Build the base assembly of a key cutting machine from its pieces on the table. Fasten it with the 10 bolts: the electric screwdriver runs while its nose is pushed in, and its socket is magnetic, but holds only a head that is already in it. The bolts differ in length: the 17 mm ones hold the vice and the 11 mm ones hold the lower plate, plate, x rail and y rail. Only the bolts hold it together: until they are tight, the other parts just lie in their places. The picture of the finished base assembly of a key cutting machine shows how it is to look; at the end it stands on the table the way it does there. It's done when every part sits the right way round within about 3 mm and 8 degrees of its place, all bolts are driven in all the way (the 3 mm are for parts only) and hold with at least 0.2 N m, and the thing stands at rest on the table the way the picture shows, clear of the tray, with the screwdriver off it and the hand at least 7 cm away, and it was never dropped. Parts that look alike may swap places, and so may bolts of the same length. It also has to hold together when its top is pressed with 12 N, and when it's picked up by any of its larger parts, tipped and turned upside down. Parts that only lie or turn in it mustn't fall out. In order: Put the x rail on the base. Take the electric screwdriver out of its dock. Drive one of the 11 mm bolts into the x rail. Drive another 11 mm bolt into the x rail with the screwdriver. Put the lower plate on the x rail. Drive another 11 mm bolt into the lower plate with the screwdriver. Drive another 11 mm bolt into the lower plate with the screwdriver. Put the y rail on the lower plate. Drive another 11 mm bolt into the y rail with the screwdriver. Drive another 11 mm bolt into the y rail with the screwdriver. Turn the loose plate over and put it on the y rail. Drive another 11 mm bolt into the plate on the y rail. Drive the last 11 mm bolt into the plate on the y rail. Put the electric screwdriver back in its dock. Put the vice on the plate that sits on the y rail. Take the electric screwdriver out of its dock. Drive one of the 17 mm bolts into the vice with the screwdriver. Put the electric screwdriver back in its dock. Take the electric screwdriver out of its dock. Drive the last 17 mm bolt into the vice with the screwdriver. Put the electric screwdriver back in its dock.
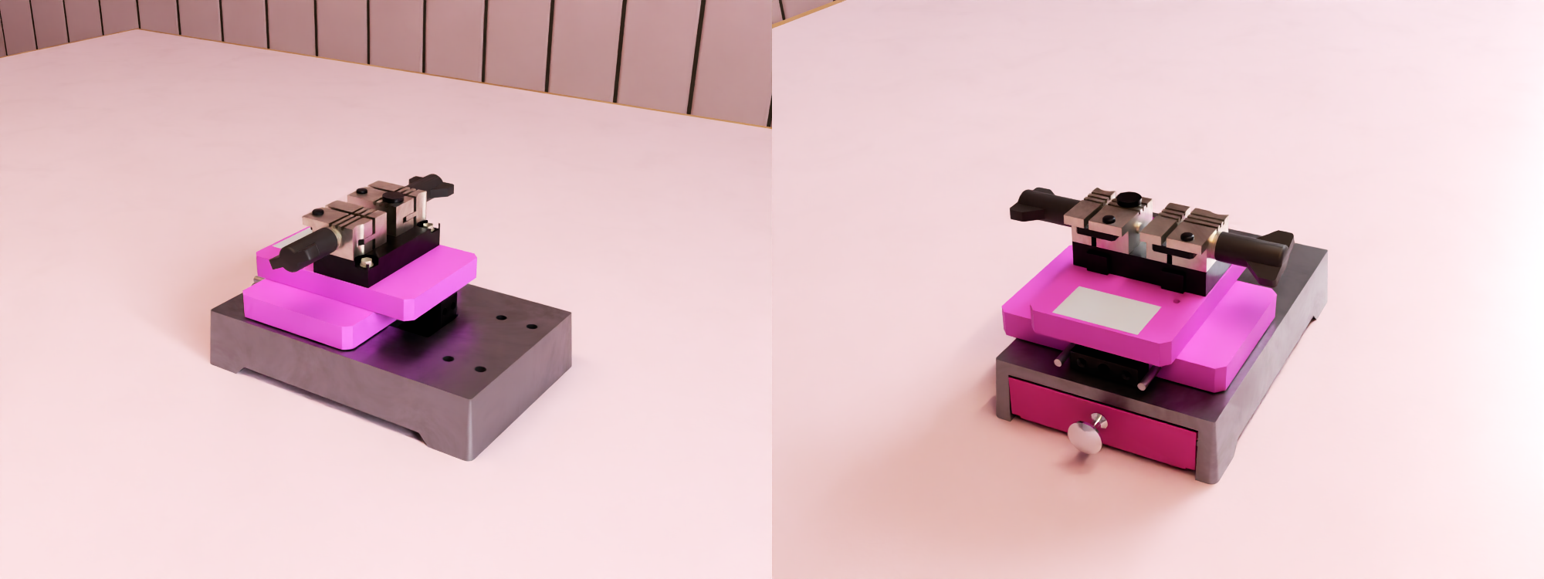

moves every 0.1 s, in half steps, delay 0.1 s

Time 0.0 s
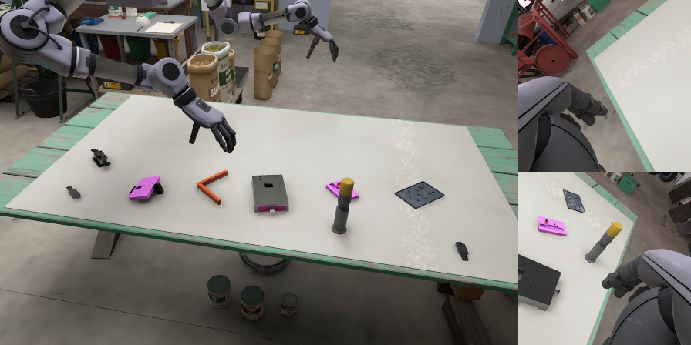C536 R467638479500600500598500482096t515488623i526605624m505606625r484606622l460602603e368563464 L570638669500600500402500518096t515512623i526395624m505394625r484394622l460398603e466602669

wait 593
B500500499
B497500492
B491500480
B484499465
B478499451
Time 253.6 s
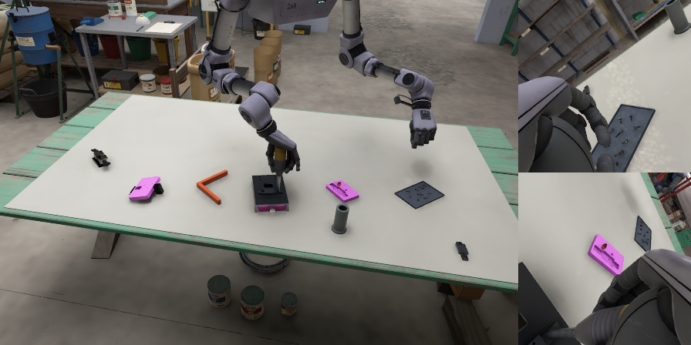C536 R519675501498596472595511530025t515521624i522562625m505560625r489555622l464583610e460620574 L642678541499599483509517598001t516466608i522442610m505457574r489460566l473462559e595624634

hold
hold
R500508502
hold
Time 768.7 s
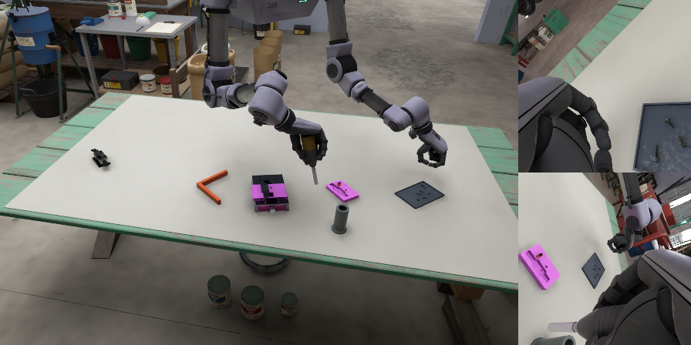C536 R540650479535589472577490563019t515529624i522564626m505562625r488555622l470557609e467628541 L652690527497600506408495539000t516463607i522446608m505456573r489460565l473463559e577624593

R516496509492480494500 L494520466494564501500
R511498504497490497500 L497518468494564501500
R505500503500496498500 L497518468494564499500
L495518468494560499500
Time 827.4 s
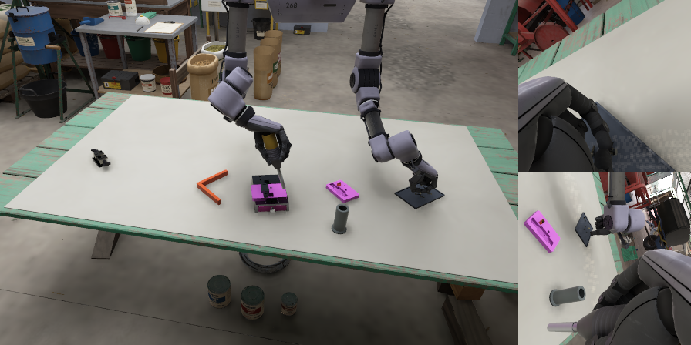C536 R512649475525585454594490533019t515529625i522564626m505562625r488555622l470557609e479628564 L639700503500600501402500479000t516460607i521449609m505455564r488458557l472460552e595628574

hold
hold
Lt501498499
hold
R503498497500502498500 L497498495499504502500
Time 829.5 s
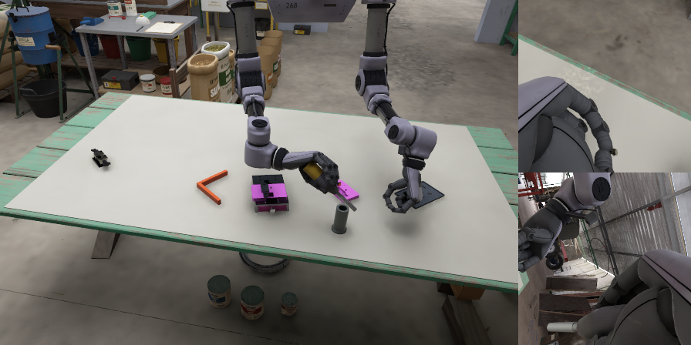C536 R549656453558550435576438521019t515529625i522564626m505562625r488555622l470557609e493626555 L596685464434575495455465582000t516460608i521449609m505455564r488458557l472460552e598627566

L436478447452520507500
L434476445452516505500
L436476443453510503500
L441478448457506502500
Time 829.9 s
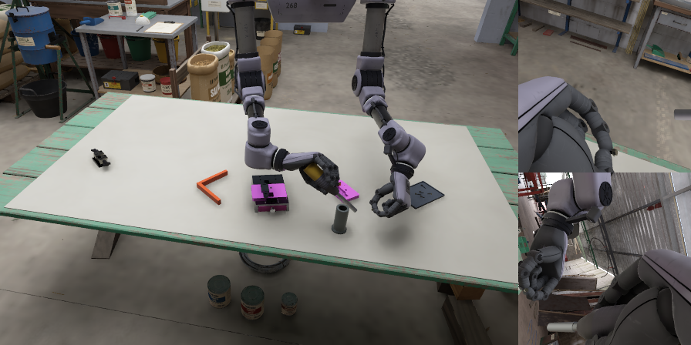C536 R549657453558550435576438521019t515529625i522564626m505562625r488555622l470557609e493626554 L582680452429567481469495595000t516460608i521449609m505455564r488458557l472460552e595626562

L447482457463502500500
L460488468471500499500t501497499i500504497
L472494478481500498500
L487496487
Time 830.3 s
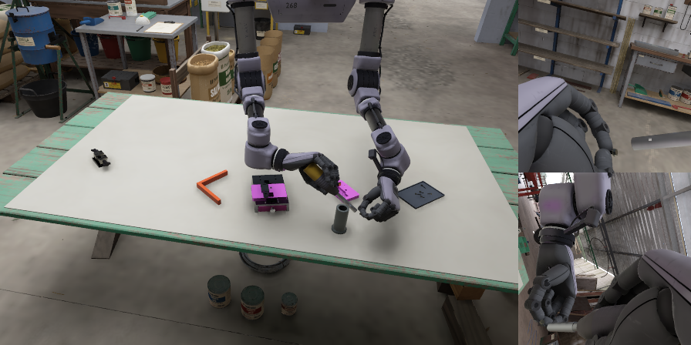C536 R549657453558550435576438521019t515529625i522564626m505562625r488555622l470557609e493626554 L572676443429561466471518594000t516460608i521449609m505455564r488458557l472460552e590625558

hold
hold
hold
hold
hold
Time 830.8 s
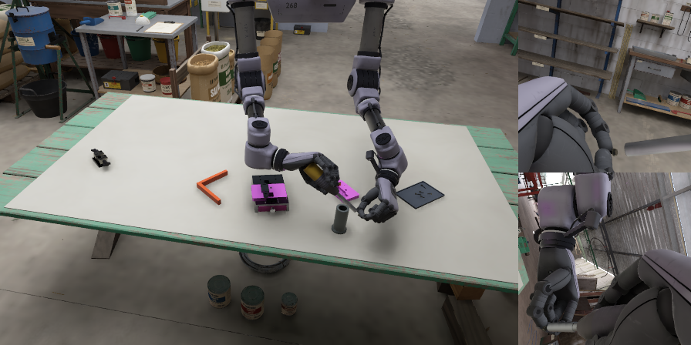C536 R549657453558550435576438521019t515529625i522564626m505562625r488555622l470557609e493626554 L571676442429561465471520594000t516460608i521449609m505455564r488458557l472460552e589624557

hold
B499498507
B497494519
B494489534
B492485547
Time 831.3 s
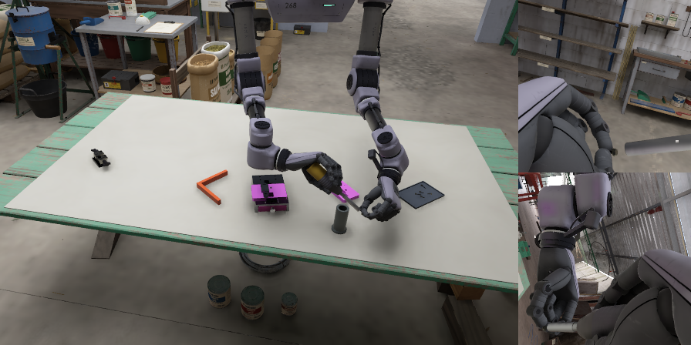C536 R552656454560550437575438524019t515529625i522564626m505562625r488555622l470557609e493626553 L574676443430561462468520592000t516460608i521449609m505455564r488458557l472460552e589624559

B490481558
B489478567
B489477571
Rm500489495 B489476574
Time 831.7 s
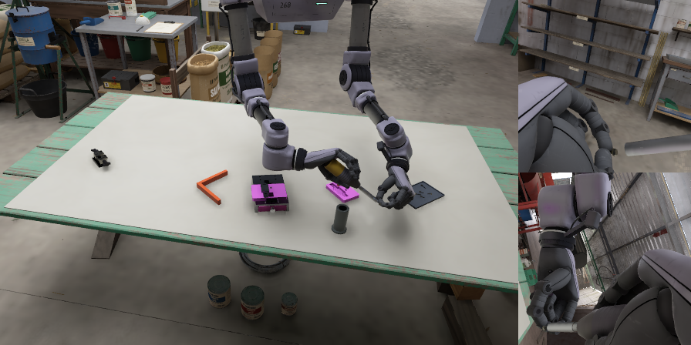C536 R567657462570550449570438537019t515529625i522564626m505562625r488555622l470557609e491626549 L591676456438561450452520585000t516460608i521449609m505455564r488458557l472460552e585624570

L500500498 B489477573
B489478569
B490481561
B492483552
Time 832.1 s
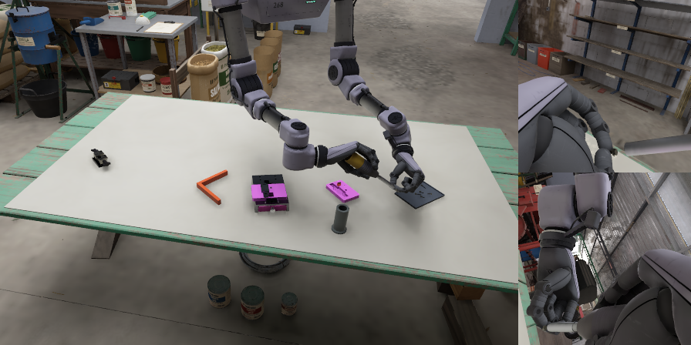C536 R582657474580550465560438551019t515529625i522564626m505562625r488555622l470557609e490626543 L607676473450561438435520573000t516460608i521449609m505455564r488458557l472460552e577624584

B494487540
B496492526
B498497511
hold
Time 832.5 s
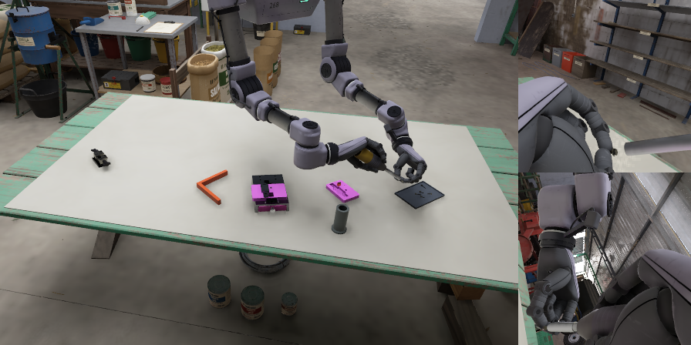C536 R589657482583550474555438557019t515529625i522564626m505562625r488555622l470557609e490626540 L614676483457561433427520566000t516460608i521449609m505455564r488458557l472460552e571624591

hold
hold
hold
hold
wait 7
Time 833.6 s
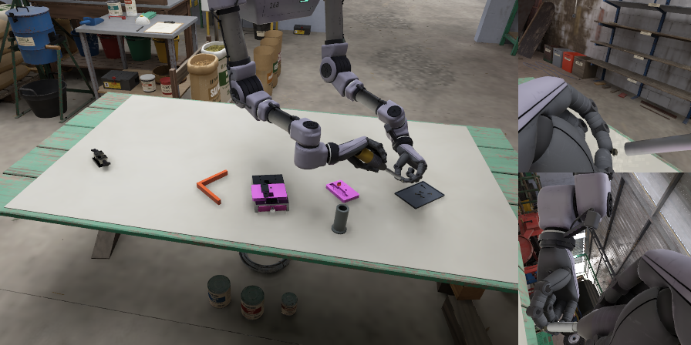C536 R589657482583550474555438557019t515529625i522564626m505562625r488555622l470557609e490626540 L614676483457561433427520566000t516460608i521449609m505455564r488458557l472460552e571624592

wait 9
Lt500498499
hold
hold
Lt501498500
hold
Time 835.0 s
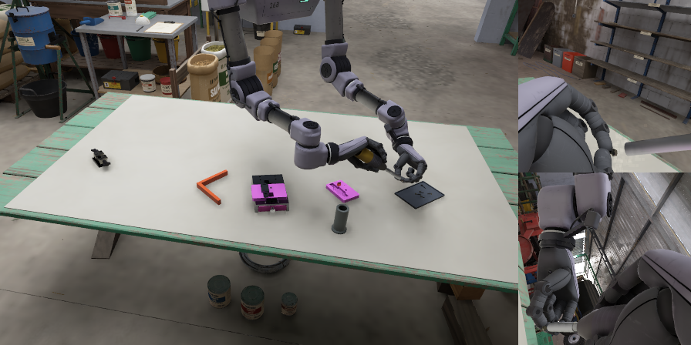C536 R589657482583550474555438557019t515529625i522564626m505562625r488555622l470557609e490626540 L614676483457561433427520566000t515460607i521450609m505455564r488458557l472460552e571624592

hold
hold
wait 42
L500498500499498502500
L498496500497494505500
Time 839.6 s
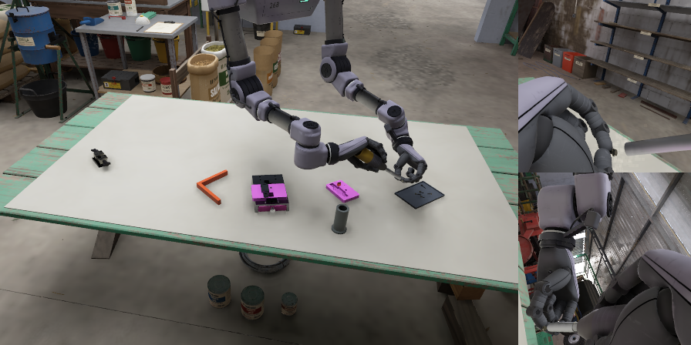C536 R589656482583550474555438557019t515529625i522564626m505562625r488555622l470557609e490626540 L614676483457561433427520565000t515459608i521449609m505455564r488458557l472460552e571624592

L496496501497490507500
L494494501496488507500
L494492499496492507500
L494496499499496504500
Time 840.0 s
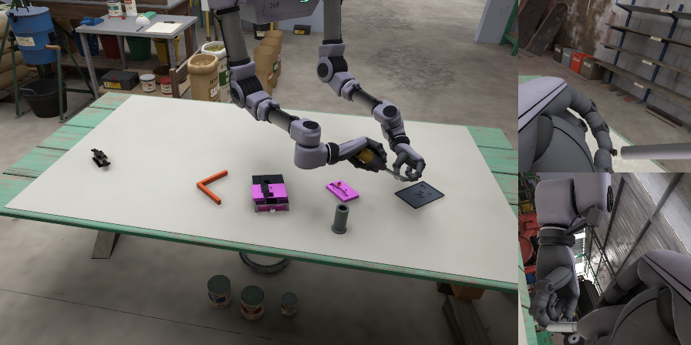C536 R589657482583550474555438557019t515529625i522564626m505562625r488555622l470557609e490626540 L613675483459557429422518560000t515459608i521449609m505455564r488458557l472460552e568625593

L496496499
hold
hold
hold
hold
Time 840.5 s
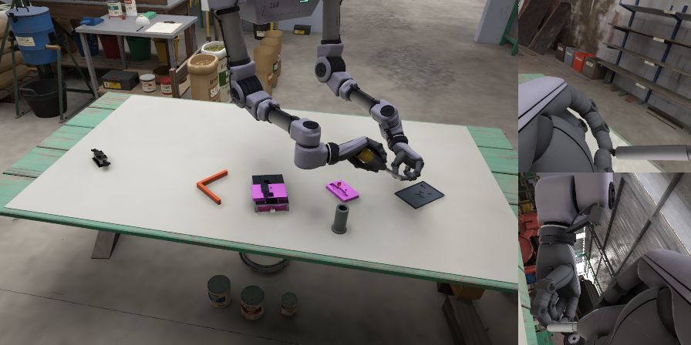C536 R589657482583550474555438557019t515529625i522564626m505562625r488555622l470557609e490626540 L612674483459556428421517559000t515459608i521449609m505455564r488458557l472460552e566625593

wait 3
Lt501499500i500503498m500500501
Lr500500501l500500501
L498498499m500500502l500501501
hold
Lr500500501l500501501
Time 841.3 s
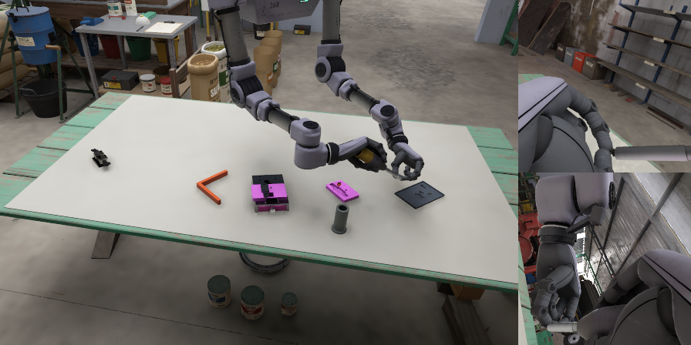C536 R589656482583550474555438557019t515529625i522564626m505562625r488555622l470557609e490626540 L612674483459556428421517559000t515459608i521449609m505455566r488458558l472461553e566625593

L498500500m500501501
L499500502
L498500500r500501501
Lm500500501
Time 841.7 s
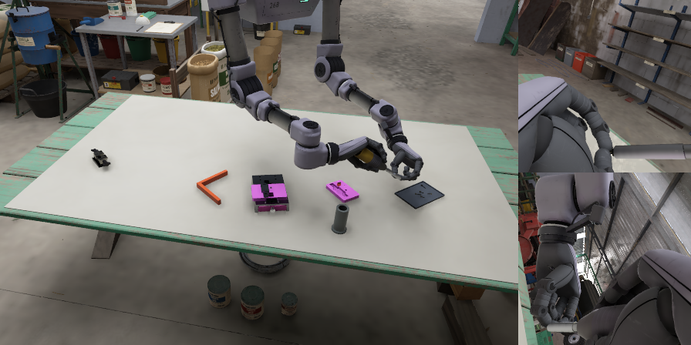C536 R589656482583550474555438557019t515529625i522564626m505562625r488555622l470557609e490626540 L611674483459556428421517559000t515460608i521449609m505456567r488458559l473461554e566625593

L499500496
Ll500500501
L501500498i500502498
L504498499
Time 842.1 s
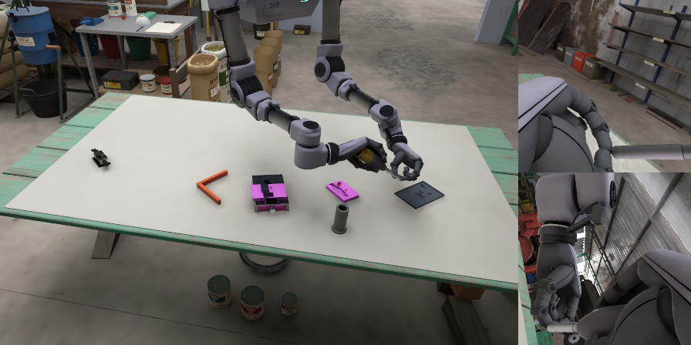C536 R589657481583550474555438557019t515529625i522563626m505562625r488555622l470557609e490626540 L611674483459556428421517559000t515460608i521449609m505456568r488459560l473461554e566625593

hold
L502496501
L501498504
L499500504
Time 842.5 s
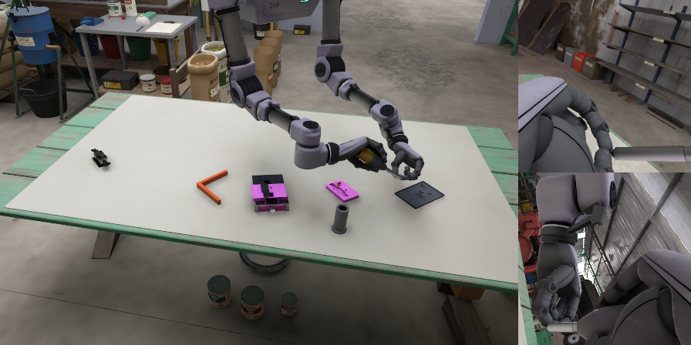C536 R589656482583550474555438557019t515529625i522564626m505562625r488555622l470557609e490626540 L612673483459556428421517559000t515459608i521449609m505456568r488459560l473461555e566625593

L497502503
Li500503498
L498502499
L499502496
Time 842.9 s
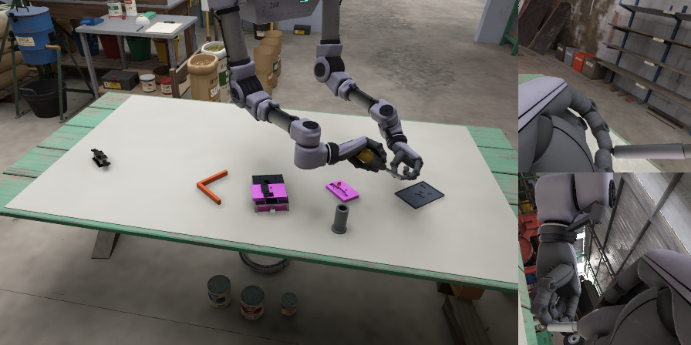C536 R589656482583550474555438557019t515529625i522563626m505562625r488555622l470557609e490626540 L611674484459556428421517559000t516460608i521449609m505456568r488459560l473461555e565625593

L499500494
L501500496
L501498498
L502498501
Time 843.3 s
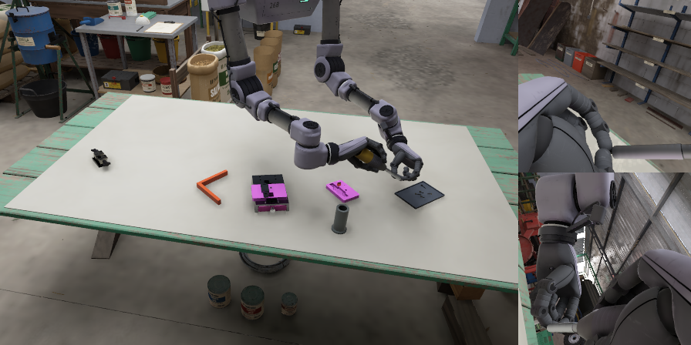C536 R589657481583550474555439557019t515529625i522563626m505562625r488555622l470557609e490626540 L611674483459556428421517559000t516460608i521449609m505456568r488459560l473461555e566625593

L500498502
L499500502
L498498500
hold
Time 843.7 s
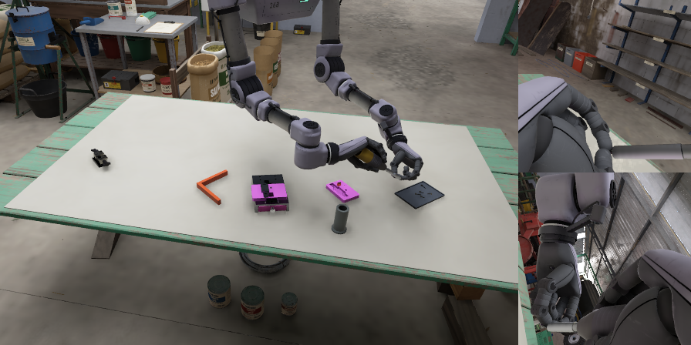C536 R589656482583550474555438557019t515529625i522563626m505562625r488555622l470557609e490626540 L611674483459556428421517559000t516460608i521449609m505456568r488459560l473461555e565625593

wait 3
L502502500
hold
L504502501
L504502501
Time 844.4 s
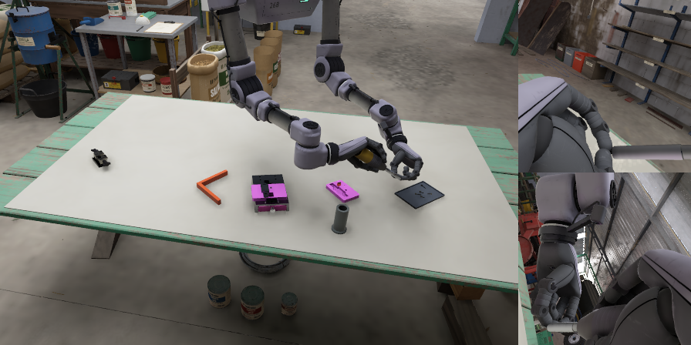C536 R589657482583550474555438557019t515529625i522563626m505562625r488555622l470557609e490626540 L611674483459556428421517559000t516460608i521449609m505456568r488459560l473461555e565625593

hold
hold
hold
hold
hold
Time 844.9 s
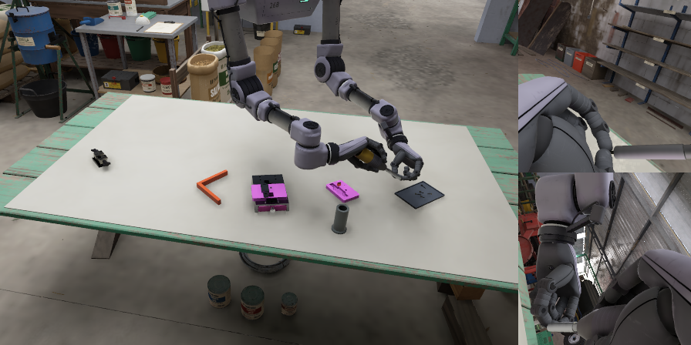C536 R589657482583550474555438557019t515529625i522563626m505562625r488555622l470557609e490626540 L612674483459556428421517559000t516460608i521449609m505456568r488459560l473461555e566625593

hold
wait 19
Li500502499
hold
hold
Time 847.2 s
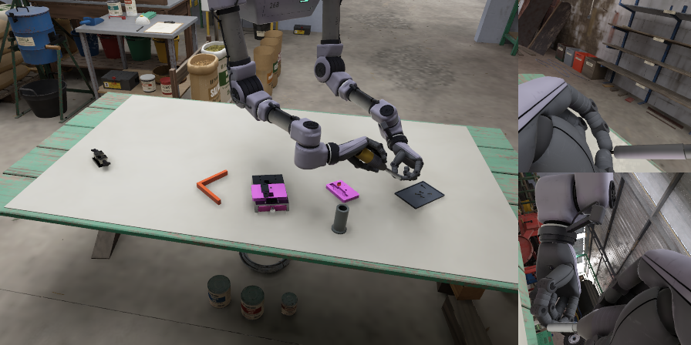C536 R589657482583550474555438557019t515529625i522563626m505562625r488555622l470557609e490626540 L612674483459556428421517559000t516460608i521449609m505456568r488459560l473461555e566625593

hold
hold
Lt500498499
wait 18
L500502498
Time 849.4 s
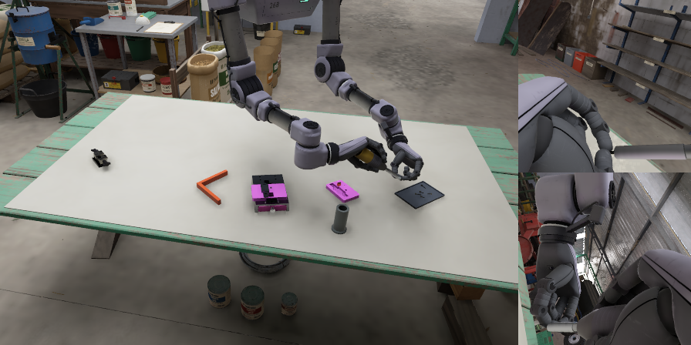C536 R589657482583550474555438557019t515529625i522563626m505562625r488555622l470557609e490626540 L612674483459556428421517559000t515460608i521449609m505456568r488459560l473461555e566625593

Lt500499500i500501500
Lt500501500i500499500
hold
Rt506539482 Lt500501500i500499500
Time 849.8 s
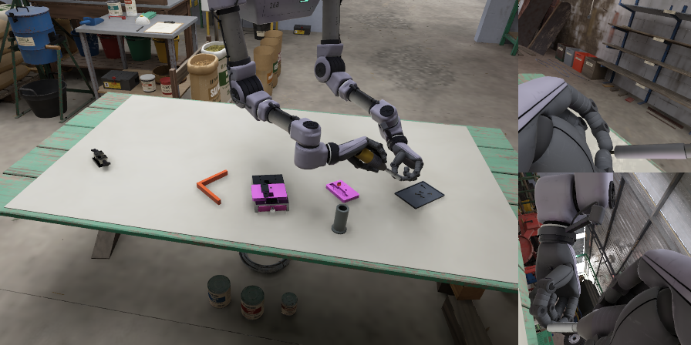C536 R589657481583550474555438557019t515529625i522563626m505562625r488555622l470557609e490626540 L612674483459556428421517559000t515460608i521449610m505456568r488459560l473461555e566625593

Lt500502500i500499500
Rm500490496 Lt500503500i500497500
Lt500504500i500495500
hold
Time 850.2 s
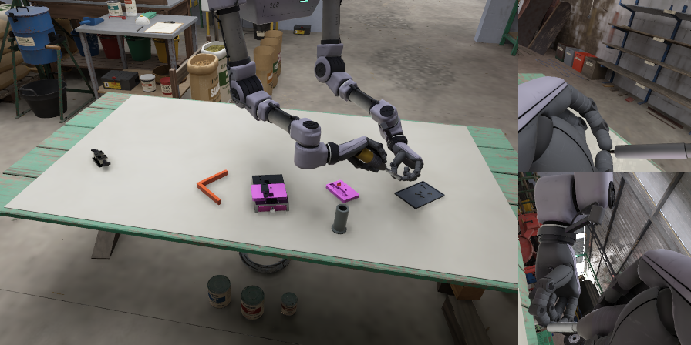C536 R589657482583550474555438557019t516529625i522563626m505562625r488555622l470557609e490626540 L612674483459556428421517559000t515462608i521447609m505456568r488459560l473461555e566625593

Li500497500m500500503r500501503l500501502
Li500498500m500500505r500501504l500501503
L502498501m500500505r500501505l500501504
Rt505539482 L503494505
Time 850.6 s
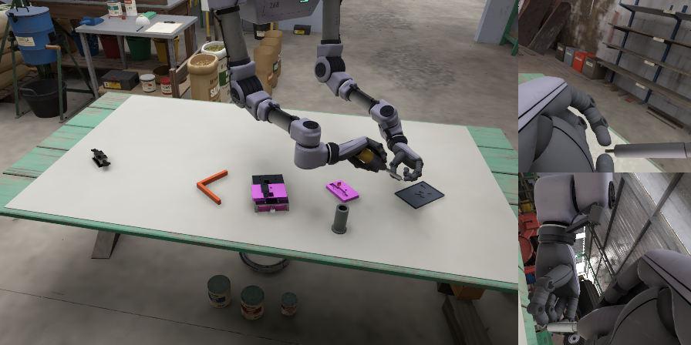C536 R589656482583550474555438557019t516529625i522564626m505562625r488555622l470557609e490626540 L612674483459556428421517559001t515465608i522442609m505456570r489460562l473462556e566625593

L508492515500500498500m500500502r500500502
R498498500 L511488522501502496500l500500501
R492494502 L514488534504506491500
R486490503 L515492546504510483500r500500501
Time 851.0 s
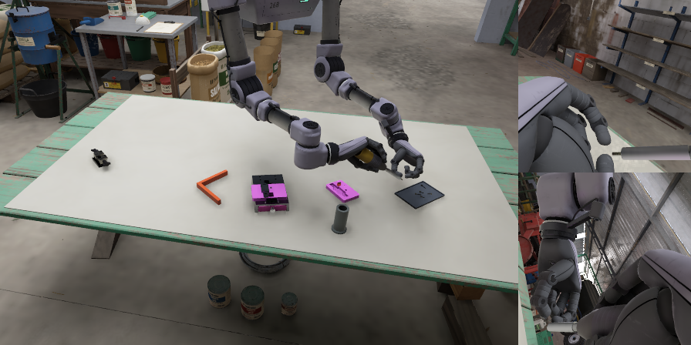C536 R589656482583550474555438557019t516529625i522563626m505562625r488555622l470557609e490626540 L613673486459557429422518559001t515465608i522442609m505456574r489460565l473463559e566626596

R471488507501502504500 L516498560508514472500
R455488510504504509500 L518502568510518465500
R439492510508508517500 L519506572514524462500
R426498509512512524500 L519508574516526461500
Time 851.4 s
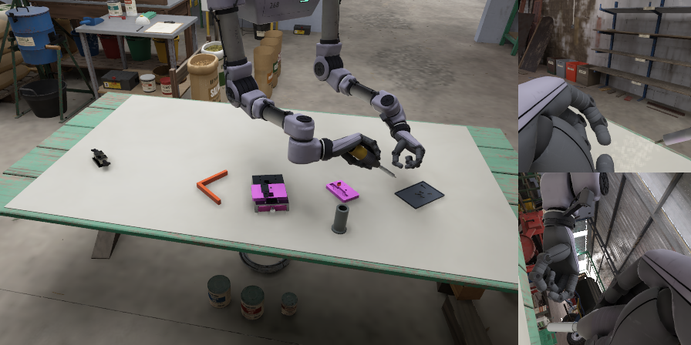C536 R583654483581553474557439555019t516529625i522563626m505562625r488555622l470557609e485627544 L617672499465568436433529568001t515465608i522442609m505456574r489460566l473463559e567628606

R418502511515516529500 L520508576516528461500
R412504510516520533500 L518508576516530461500
R408504511514522536500 L518508578518532463500
R408504511513524538500 L516508578521532464500
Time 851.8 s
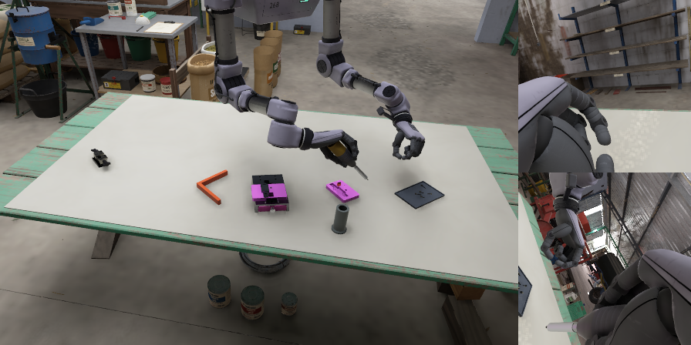C536 R565655485565571472575448542019t516529625i522563626m505562625r488555622l470557609e474628554 L621674516476584451458536583001t515465608i522442609m505456574r489460566l473463559e572628619

R411504512511524537500 L516506576521532468500
R411504512511524537500 L518506576522534470500
R408506511509526537500 L516508570520532473500
R408508509507526537500 L514510558519528477500
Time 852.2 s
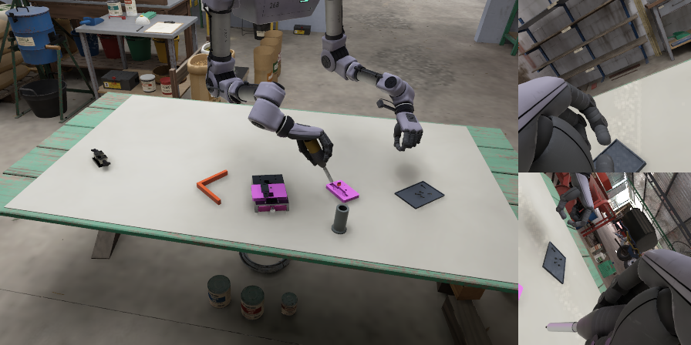C536 R544657488538587470592468523019t515529625i522563626m505562625r488555622l470557609e466627564 L625676533489595470489529595001t515465608i522442609m505456574r489460566l473463559e578626631

R406510509505526538500m500489495 L508508543517520484500
R408510509502526536500 L506502527510514490500
R414512510502526534500 L503502514505508495500
R420514508501524533500
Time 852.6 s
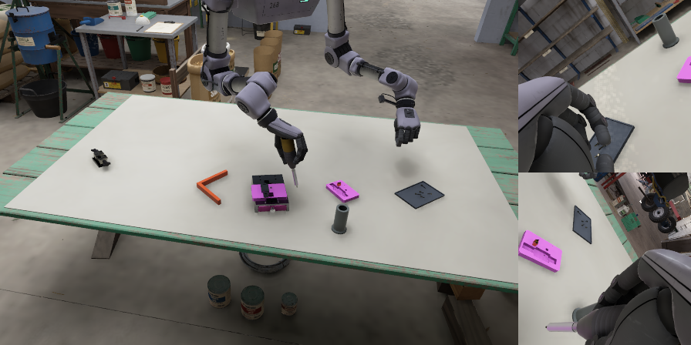C536 R523659490508595469600493504019t515529625i522564626m505562625r488555622l470557609e461625572 L628678544498598482508518598001t515465608i522442609m505456574r489460566l473463559e581624637

R435514505500518527500 L500500500
R454516505499512521500
R474516504499508513500
R490514502
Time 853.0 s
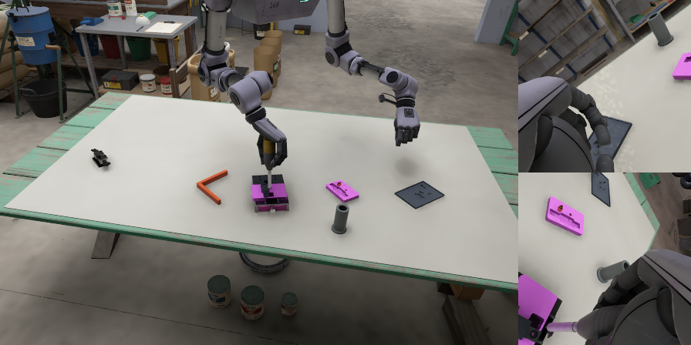C536 R508663491486594470599512490019t515529625i522564626m505562625r488555622l470557609e458623578 L628678545499598483509517598001t515465608i522442609m505456574r489460566l473463559e582623637

hold
hold
hold
hold
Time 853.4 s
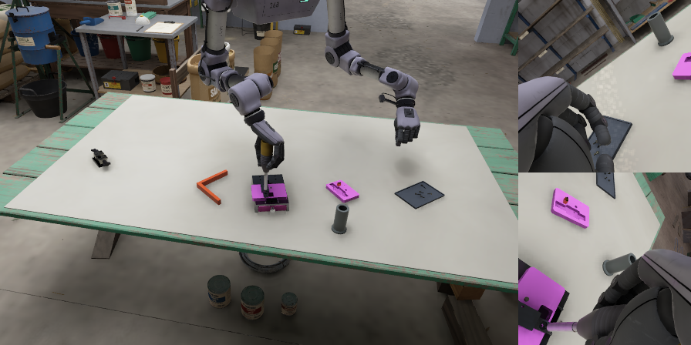C536 R506665492483594470598514488019t515529625i522564626m505562625r488555622l470557609e458623579 L628678545499598483509517598001t515465608i522442609m505456574r489460566l473463559e582623637

hold
hold
hold
hold
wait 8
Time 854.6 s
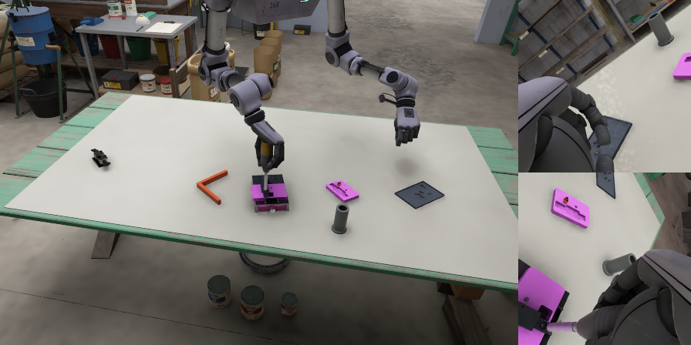C536 R506665492483594470598514488019t515529625i522564626m505562625r488555622l470557609e459623579 L628678545499598483509517598001t515465608i522442609m505456574r489460566l473463559e582623637

hold
hold
hold
hold
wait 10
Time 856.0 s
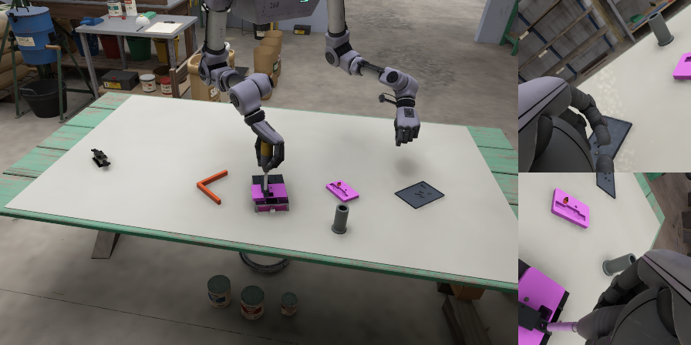C536 R506665492483594470598514488019t515529625i522564626m505562625r488555622l470557609e459623579 L628678545499598483509517598001t515465608i522442609m505456574r489460566l473463559e582623637

hold
hold
hold
hold
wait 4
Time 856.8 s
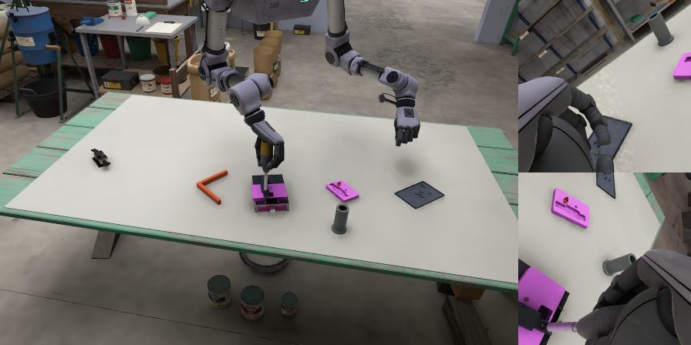C536 R506665492483594470598514488019t515529625i522564626m505562625r488555622l470557609e459623579 L628678545499598483509517598001t515465608i522442609m505456574r489460566l473463559e582623637

hold
hold
hold
hold
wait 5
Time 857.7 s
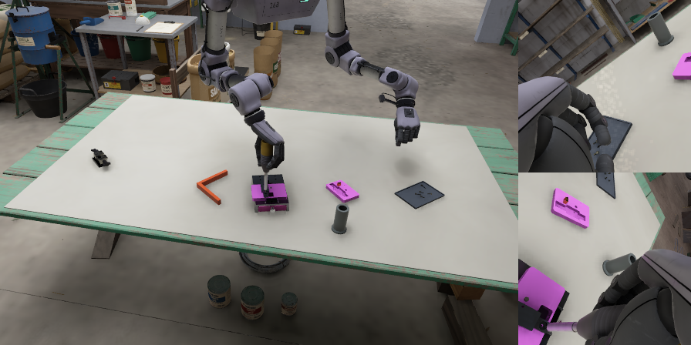C536 R506665492483594470598514488019t515529625i522564626m505562625r488555622l470557609e459623579 L628678545499598483509517598001t515465608i522442609m505456574r489460566l473463559e582623637

hold
hold
hold
Rt506539482
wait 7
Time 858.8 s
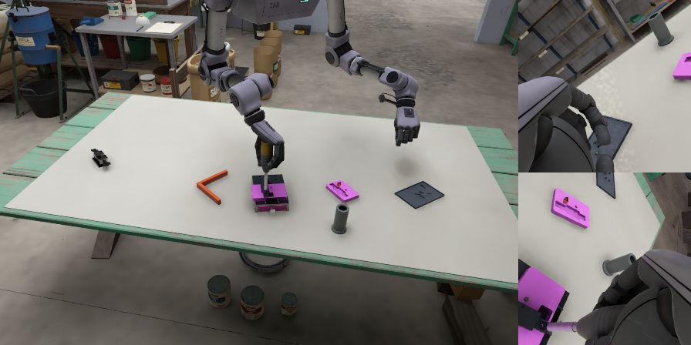C536 R506665492483594470598514488019t516529625i522564626m505562625r488555622l470557609e459623579 L628678545499598483509517598001t515465608i522442609m505456574r489460566l473463559e582623637

hold
hold
hold
hold
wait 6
